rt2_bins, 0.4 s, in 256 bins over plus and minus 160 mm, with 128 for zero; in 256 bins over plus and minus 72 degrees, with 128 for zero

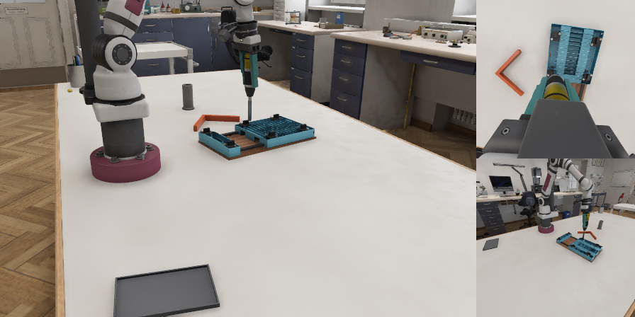R 395 122 927, 12 4 -99, 23 -97 -1, 33. Camera -107 -1009 1186, 35 86 -38, 93 -38 0

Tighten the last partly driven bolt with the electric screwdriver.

0 128 128 119 128 128 128 252
